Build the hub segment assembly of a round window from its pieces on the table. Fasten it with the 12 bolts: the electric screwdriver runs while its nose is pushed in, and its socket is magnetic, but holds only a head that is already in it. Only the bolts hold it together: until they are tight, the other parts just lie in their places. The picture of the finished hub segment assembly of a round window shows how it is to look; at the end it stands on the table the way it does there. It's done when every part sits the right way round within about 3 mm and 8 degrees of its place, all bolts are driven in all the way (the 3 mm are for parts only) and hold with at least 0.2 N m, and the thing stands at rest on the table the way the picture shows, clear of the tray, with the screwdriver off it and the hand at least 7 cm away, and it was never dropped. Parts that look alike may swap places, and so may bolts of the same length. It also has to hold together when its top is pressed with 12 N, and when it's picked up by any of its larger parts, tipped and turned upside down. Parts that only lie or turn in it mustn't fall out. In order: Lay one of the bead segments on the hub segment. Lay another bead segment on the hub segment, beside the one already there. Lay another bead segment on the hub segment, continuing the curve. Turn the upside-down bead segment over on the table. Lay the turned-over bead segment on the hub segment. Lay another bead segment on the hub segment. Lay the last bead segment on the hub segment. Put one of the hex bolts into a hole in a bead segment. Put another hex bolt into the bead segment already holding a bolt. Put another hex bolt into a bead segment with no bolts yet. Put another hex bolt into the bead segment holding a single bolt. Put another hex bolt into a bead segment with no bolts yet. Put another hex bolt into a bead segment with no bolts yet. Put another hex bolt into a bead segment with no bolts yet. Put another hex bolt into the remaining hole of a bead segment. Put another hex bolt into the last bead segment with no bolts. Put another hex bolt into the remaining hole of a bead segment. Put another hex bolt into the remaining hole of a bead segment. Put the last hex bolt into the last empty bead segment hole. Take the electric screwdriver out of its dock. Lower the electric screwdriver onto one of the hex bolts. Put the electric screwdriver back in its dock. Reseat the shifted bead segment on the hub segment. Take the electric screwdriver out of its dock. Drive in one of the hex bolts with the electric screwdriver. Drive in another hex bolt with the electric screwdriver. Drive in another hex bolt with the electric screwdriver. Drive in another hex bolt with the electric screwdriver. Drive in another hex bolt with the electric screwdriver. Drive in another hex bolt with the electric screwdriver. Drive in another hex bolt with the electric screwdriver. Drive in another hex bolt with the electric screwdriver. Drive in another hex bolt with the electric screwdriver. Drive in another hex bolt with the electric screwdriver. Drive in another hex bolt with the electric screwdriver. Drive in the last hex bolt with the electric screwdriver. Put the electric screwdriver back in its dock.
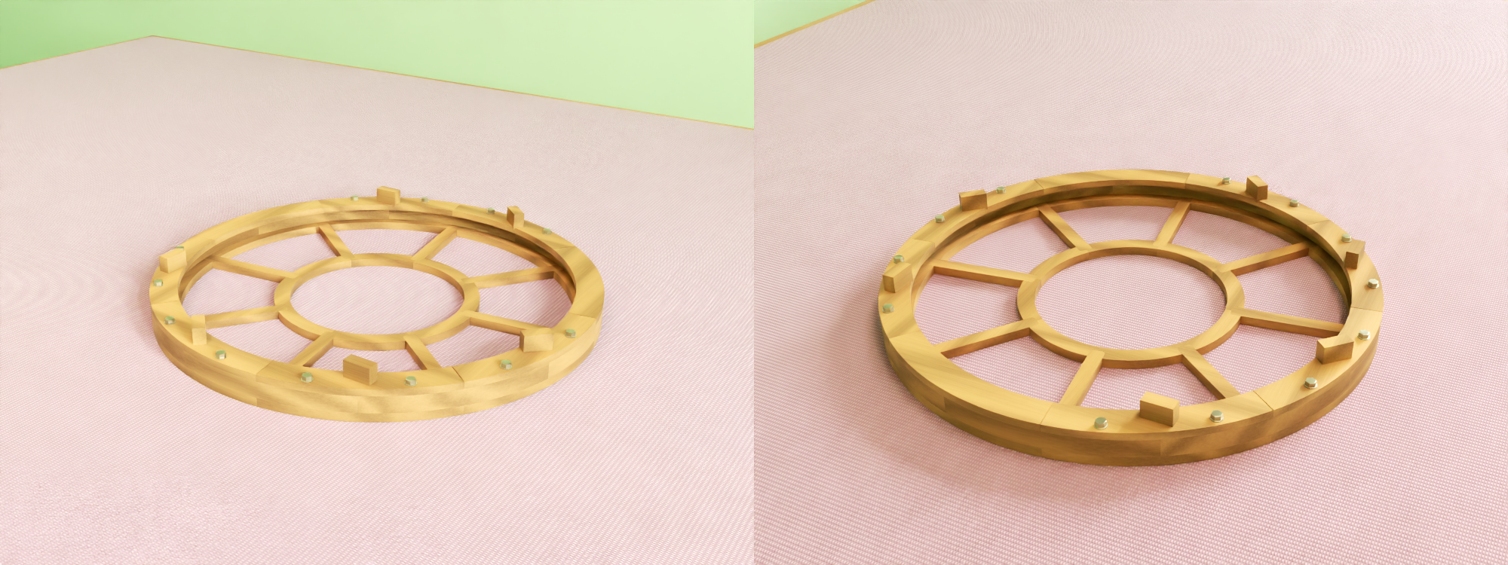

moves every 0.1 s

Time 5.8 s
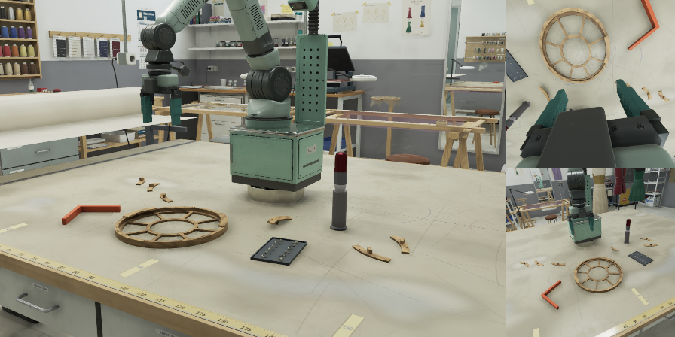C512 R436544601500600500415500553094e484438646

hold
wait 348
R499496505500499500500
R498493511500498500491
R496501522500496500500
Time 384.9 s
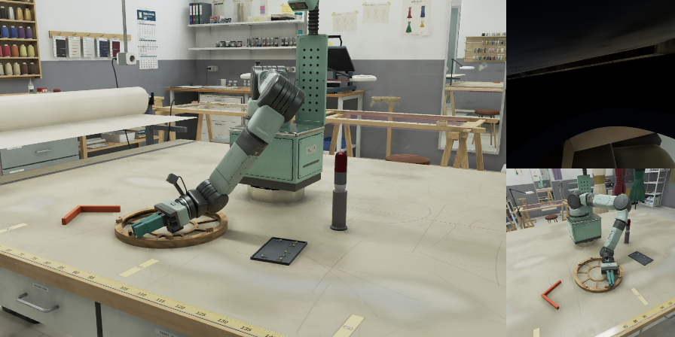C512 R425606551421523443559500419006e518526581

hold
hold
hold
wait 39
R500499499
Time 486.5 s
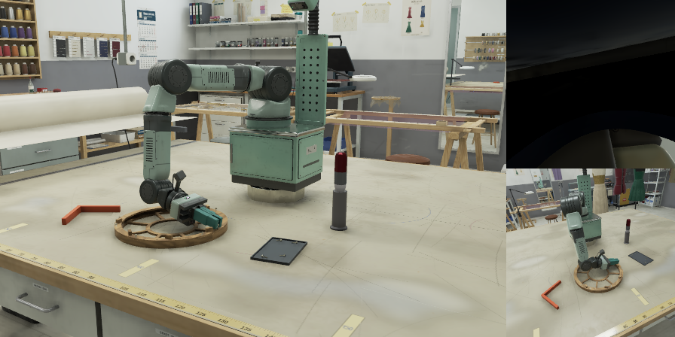C512 R477606566579523444558499581006e440513617

hold
hold
hold
R500501500
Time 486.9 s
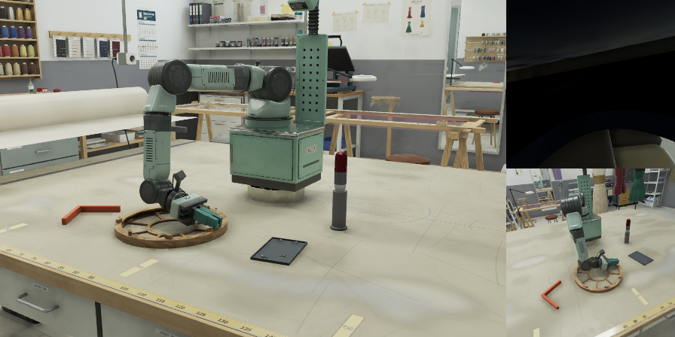C512 R477606566579523444558499581006e440513617

hold
R500501500500500500514
R500501500500500500505
hold
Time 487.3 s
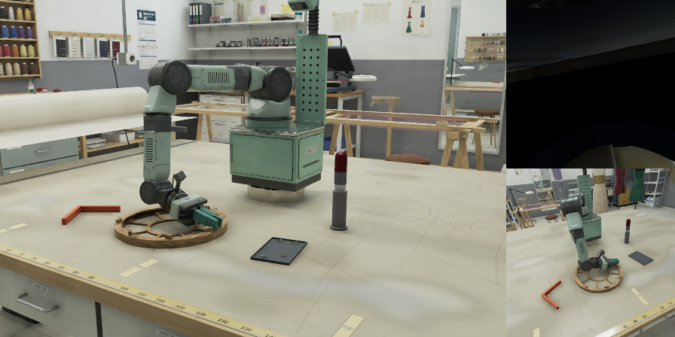C512 R477607566579523444558499581011e440514617

hold
hold
hold
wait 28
R500497500
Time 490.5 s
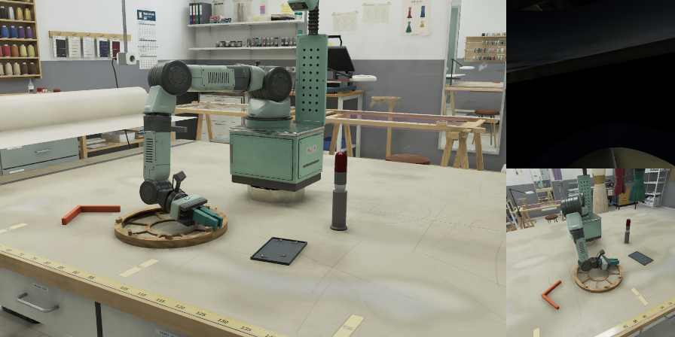C512 R477607566579523444558499581011e440514617

R502488500501499501500
R505480499502499504500e509471494
R511477497505497508500
R518479495509496512505
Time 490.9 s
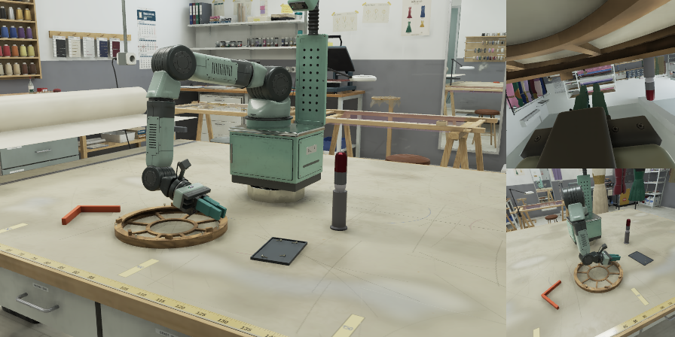C512 R480599566579532447556499583011e444503615

R520485494511495514500
R521490494511495515503
R520494494510495515500
R520496494510495515500
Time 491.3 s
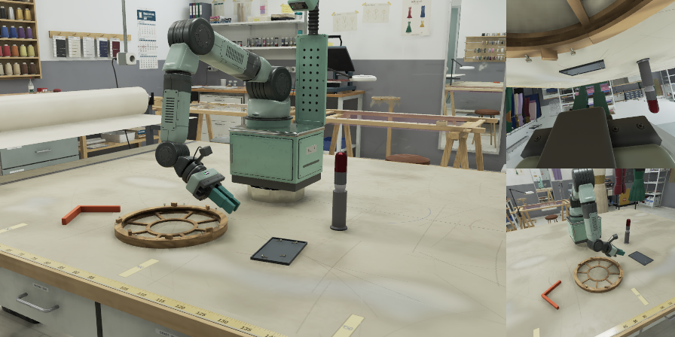C512 R489595563572556459550498586014e457486609

R520499494511495515500
R520500494511495515500
R520501494511495516500
R521501494511495516503
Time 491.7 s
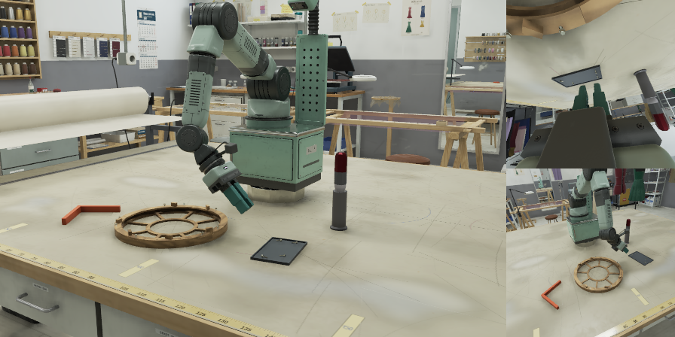C512 R497595561560576475545494589014e474475603

R520502494510496515500
R519502494510496515500
R520503494510496516500
R520504494510496516500
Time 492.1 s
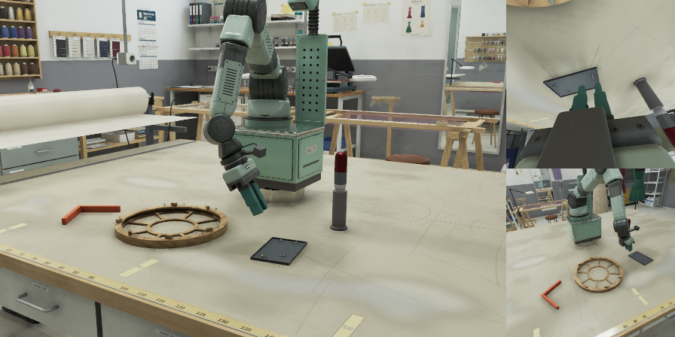C512 R506596558542590490541491591017e495471598

R520505494510496516500
R521507494510496516500
R519511494509496516500
R520516494509496516500
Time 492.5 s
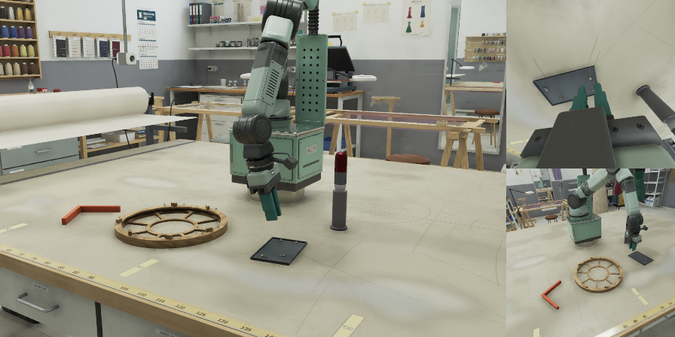C512 R514600555521598505538487591017e519474594

R517521495508497515500
R515524497506498513500
R508522499503499507500
R503517500502499503500
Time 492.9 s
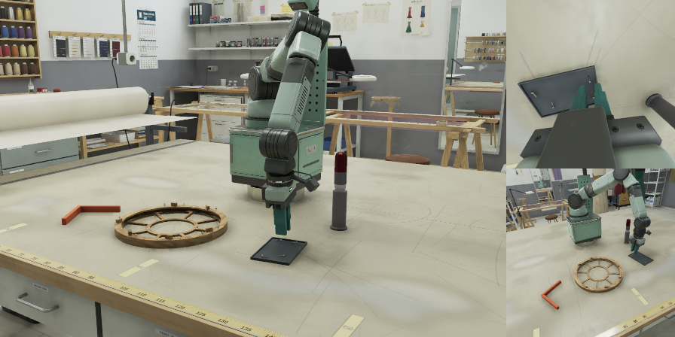C512 R519609554506599513538486591017e535484591

R501510500
hold
hold
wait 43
R500500500500500500494
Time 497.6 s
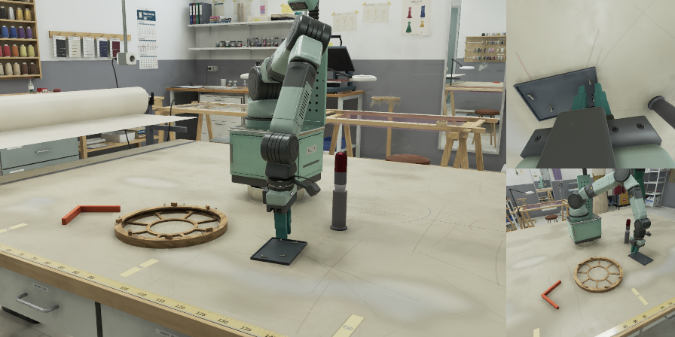C512 R519610554506599514538485591017e536487590

R500501500
R500503500
R501504501
R501505501
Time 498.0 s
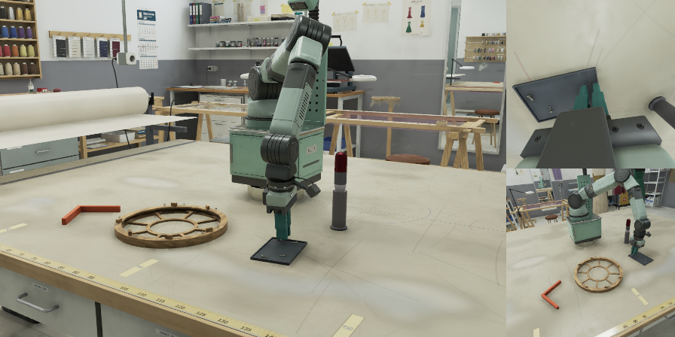C512 R519611554506599514538485591011e536487590

R501505501
R500505501
R500504501
R500503500
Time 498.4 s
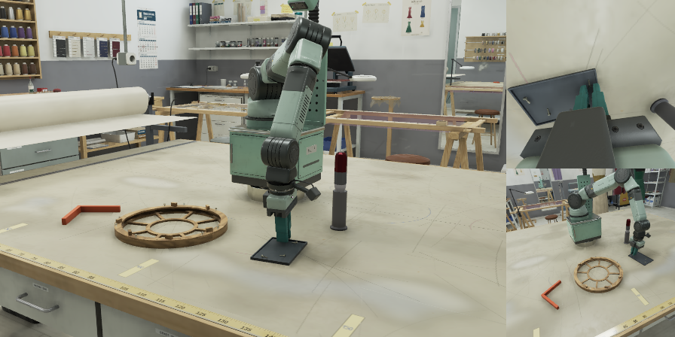C512 R519613555506599514538485591011e536489590

R500503500
hold
R501502500
R501501500499501500489
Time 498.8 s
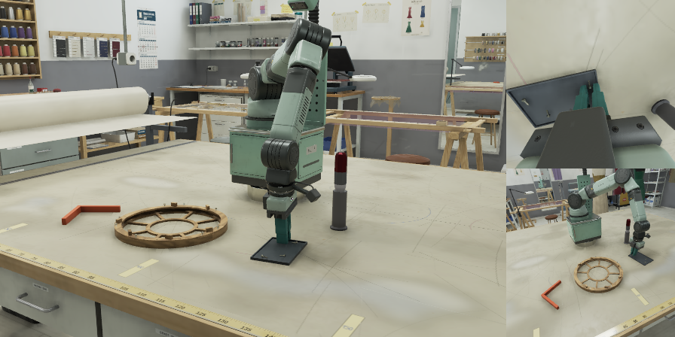C512 R519614555506599514538485591011e536489589

R500501500
R500501500500500500500
hold
hold
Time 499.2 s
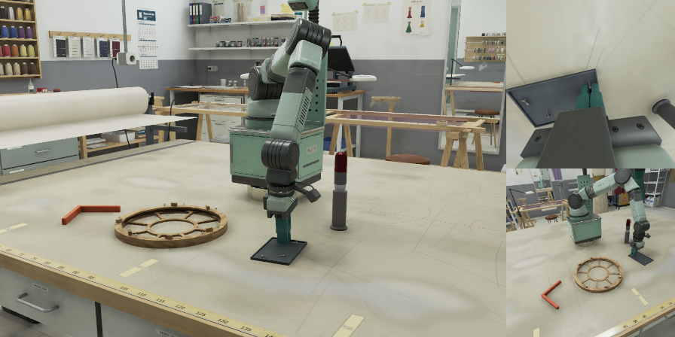C512 R519614555506599513538486591006e536489589

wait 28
R499495500500500499500
R498485500
R491475498498503496500
R481470497495506492500
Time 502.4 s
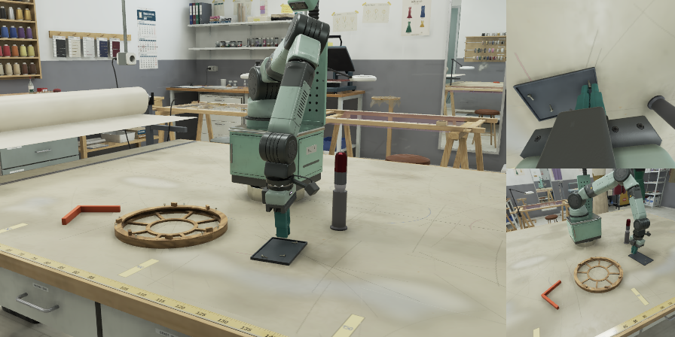C512 R518609555508599512539486591006e533484591

R472470495493508489500
R469474495492509487500e451476506
R469482495491510487500
R468487495491510488500
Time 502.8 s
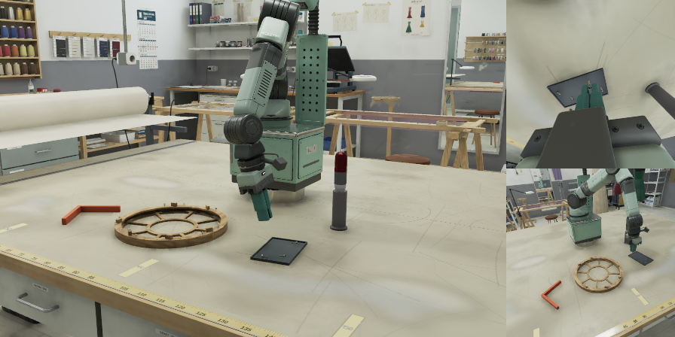C512 R506598553526597499548488587006e514474593

R466490495490511488500
R467492496490510488500
R466493497489510488500
R466495497489510488500
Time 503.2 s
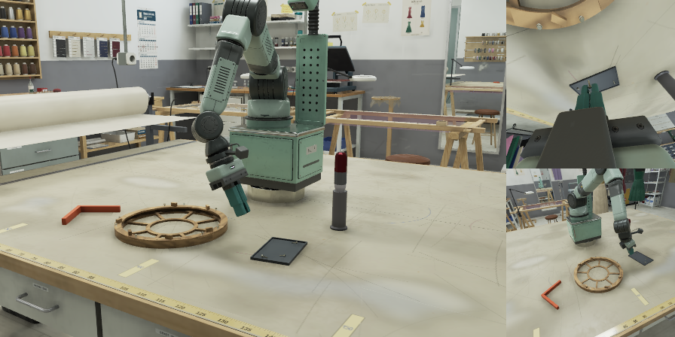C512 R492594551540589480559492580006e492472598

R467496497489511489500
R468497496488511490500
R470498497488510490500
R469499498488510490500
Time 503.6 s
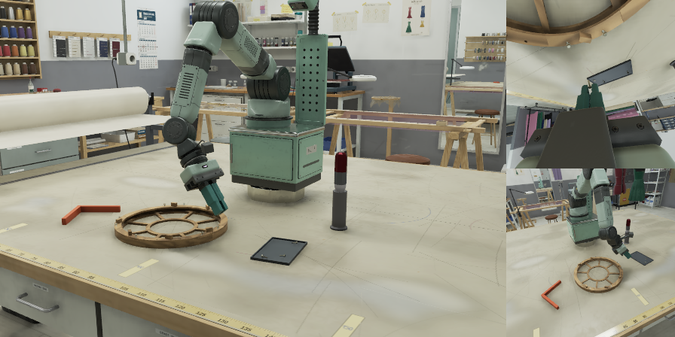C512 R479593550548577459569495572006e473475604

R468499498487511491500
R468500497487511491500
R468501497487511492500
R468501497487511492500
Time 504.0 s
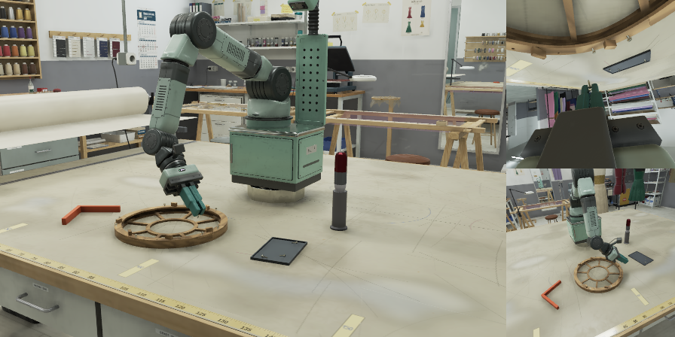C512 R465593548549562439579497561006e457482611

R467502498487511492500
R467504498486511493500e473528514
R467506498486511493500
R468507498486511494500
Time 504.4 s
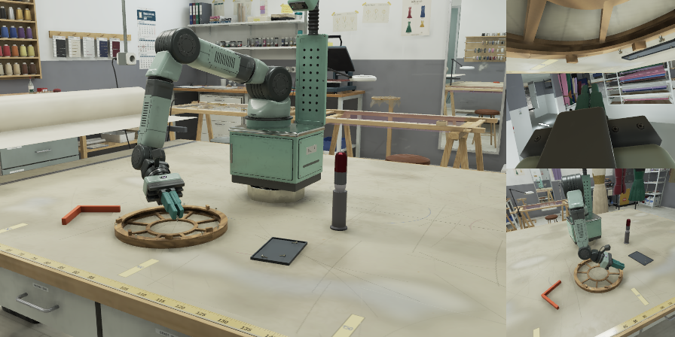C512 R452594548544543421588499548006e445493617

R470510498487510495500
R474515499488509495500
R482517499491507496500
R489517500494505498500
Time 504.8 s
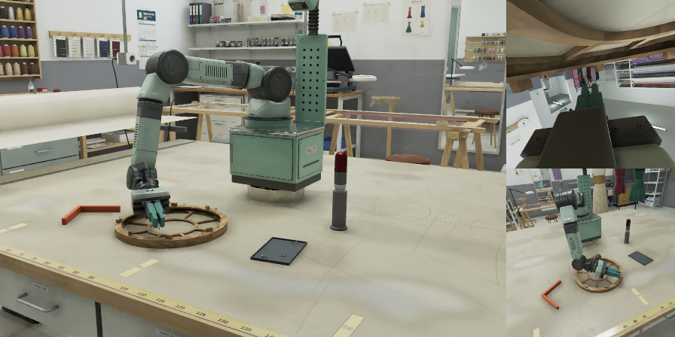C512 R441600547535526410593500537006e437508623

R496512500
hold
hold
hold
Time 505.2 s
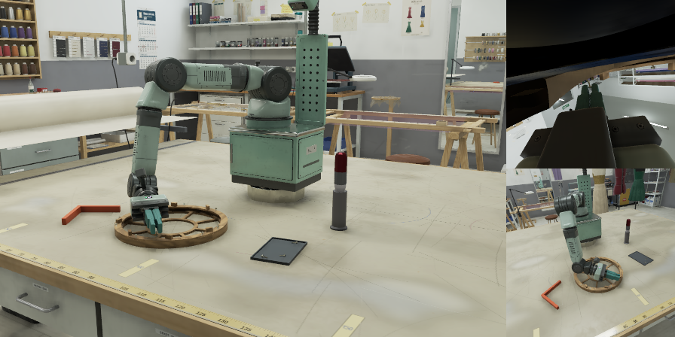C512 R440603547534524409594500535006e436512623

hold
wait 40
R500501500
R500502499
R499503499
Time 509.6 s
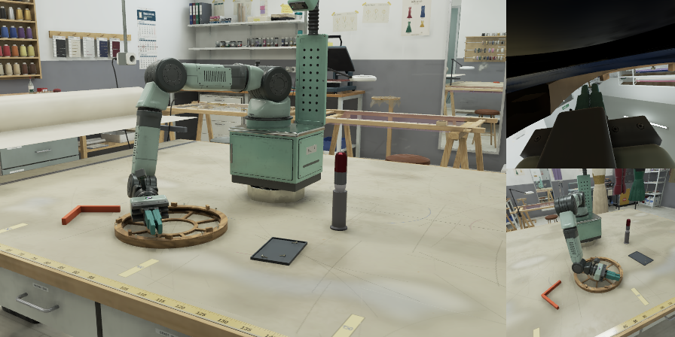C512 R440604547534524409594500535006e436513623

R500503499
R500502499
R500502499
hold
